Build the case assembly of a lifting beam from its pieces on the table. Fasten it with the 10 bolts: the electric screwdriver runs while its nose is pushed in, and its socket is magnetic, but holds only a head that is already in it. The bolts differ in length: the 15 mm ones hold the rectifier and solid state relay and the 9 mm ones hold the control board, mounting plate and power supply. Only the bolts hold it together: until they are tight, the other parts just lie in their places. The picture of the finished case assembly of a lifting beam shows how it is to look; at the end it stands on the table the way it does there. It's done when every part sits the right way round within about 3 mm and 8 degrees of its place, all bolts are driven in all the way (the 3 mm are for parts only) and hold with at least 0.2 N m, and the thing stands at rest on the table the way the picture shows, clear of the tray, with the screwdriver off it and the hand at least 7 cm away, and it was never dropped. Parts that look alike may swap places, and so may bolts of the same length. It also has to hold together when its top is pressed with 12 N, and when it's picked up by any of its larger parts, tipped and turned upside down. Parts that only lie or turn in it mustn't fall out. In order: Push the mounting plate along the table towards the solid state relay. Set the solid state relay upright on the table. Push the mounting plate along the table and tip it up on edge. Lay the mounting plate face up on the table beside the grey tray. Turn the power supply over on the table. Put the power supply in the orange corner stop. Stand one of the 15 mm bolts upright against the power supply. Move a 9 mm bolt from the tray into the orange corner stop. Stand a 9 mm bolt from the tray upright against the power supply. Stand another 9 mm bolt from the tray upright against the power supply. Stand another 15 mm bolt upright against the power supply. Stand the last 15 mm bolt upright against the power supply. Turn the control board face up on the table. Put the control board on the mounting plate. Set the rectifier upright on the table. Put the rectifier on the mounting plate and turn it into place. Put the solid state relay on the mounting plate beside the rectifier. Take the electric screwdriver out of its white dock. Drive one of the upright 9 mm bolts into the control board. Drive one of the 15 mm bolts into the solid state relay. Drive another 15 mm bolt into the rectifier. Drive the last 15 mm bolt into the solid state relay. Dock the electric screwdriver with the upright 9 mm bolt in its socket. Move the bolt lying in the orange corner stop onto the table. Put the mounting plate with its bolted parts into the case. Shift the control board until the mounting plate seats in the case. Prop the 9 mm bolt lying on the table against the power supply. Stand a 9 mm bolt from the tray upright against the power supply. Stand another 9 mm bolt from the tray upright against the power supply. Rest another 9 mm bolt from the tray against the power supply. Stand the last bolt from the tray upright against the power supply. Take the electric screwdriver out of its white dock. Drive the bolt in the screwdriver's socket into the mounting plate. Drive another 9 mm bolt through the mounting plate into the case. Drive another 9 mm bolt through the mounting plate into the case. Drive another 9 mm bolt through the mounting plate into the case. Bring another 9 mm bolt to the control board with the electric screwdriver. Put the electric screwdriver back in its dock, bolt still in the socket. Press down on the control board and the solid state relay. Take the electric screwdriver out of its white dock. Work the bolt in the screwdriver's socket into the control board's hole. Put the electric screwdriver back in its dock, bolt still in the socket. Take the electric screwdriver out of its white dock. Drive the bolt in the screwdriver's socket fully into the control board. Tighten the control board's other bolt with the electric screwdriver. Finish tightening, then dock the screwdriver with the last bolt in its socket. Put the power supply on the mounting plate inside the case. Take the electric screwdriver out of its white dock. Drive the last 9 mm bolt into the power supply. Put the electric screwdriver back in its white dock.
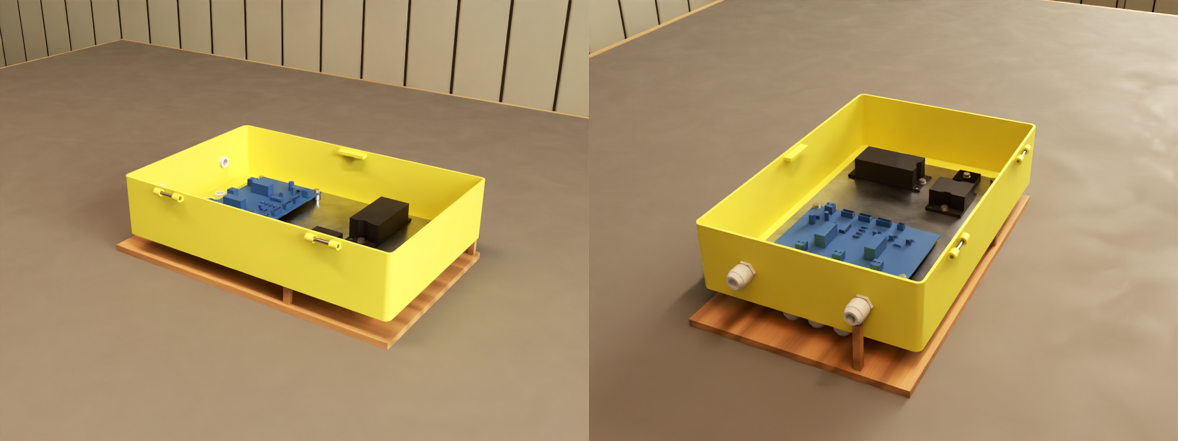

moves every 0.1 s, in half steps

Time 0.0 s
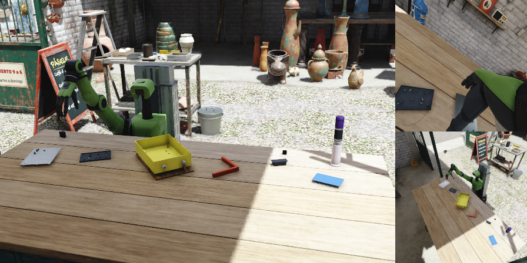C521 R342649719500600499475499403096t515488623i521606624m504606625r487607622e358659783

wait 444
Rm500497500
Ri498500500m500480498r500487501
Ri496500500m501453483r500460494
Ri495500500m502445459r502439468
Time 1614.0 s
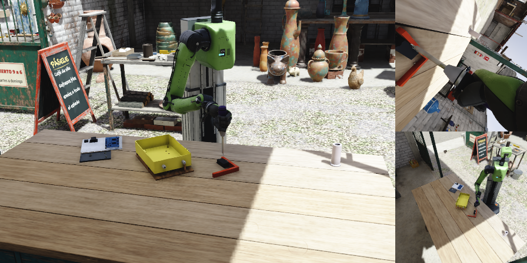C521 R521655665483513402598515485000t537565603i520535572m505534571r491530567e463659770

hold
Rt497510493
Ri502508484m501510483
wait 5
Rm500510483
hold
hold
Rr499513483
hold
Rm499510484
hold
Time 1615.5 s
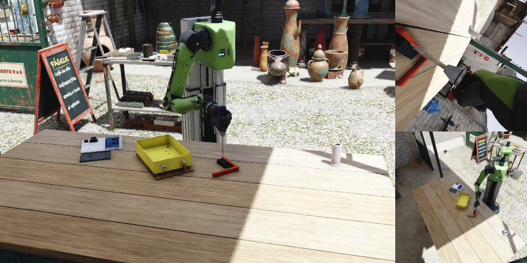C521 R521655665483513402598515485000t537565602i520535572m505534571r491530567e463659770

hold
hold
hold
hold
hold
hold
Rm500510483
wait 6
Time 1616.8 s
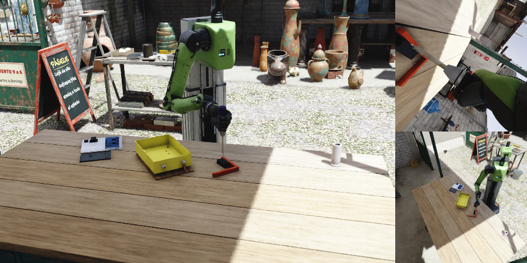C521 R521655665483513402598515485000t537565602i520535572m505534571r491530567e463659770

hold
Rt497509495i502508483
Rr499513484
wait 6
Rt497510494
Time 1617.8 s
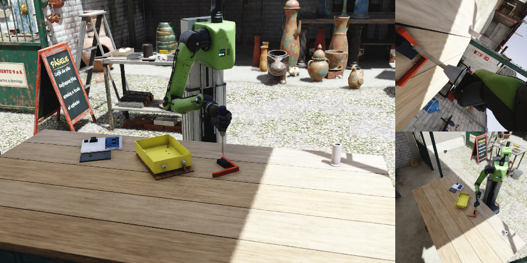C521 R521655665483513402598515485000t537565603i520535572m505534571r491530567e463659770

hold
hold
hold
Rr498512483
Rt497510493
hold
hold
hold
Rm501510483
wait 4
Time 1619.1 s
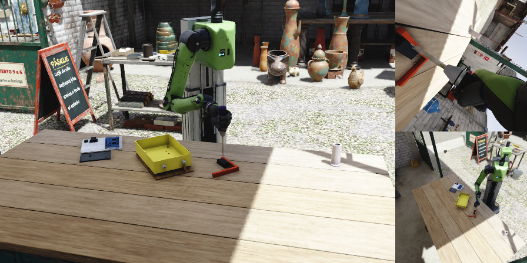C521 R521655665483513402598515485000t537565602i520535572m506534571r491530567e463659770

Rm500510483r499513483
hold
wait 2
R500496504503500501500
R500486504
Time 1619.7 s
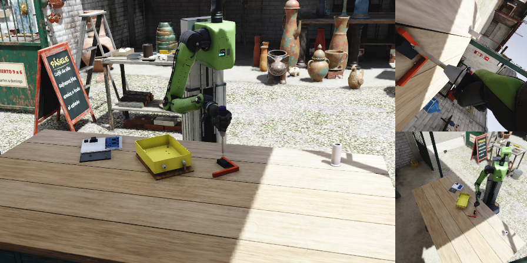C521 R521655665483514402598515485000t537565602i520535572m506534571r491530567e463659770

R500474504502502499500m499510483
R499460503
R499444503502504499500
R498426505502506499500
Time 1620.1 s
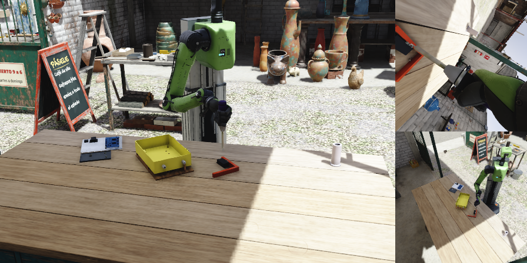C521 R521647665481514403597515483000t537565602i520535572m505534571r491530567e462658767

R498418505502508499500
R497418504502508499500
R498424501503508501500
R499436503503508501500
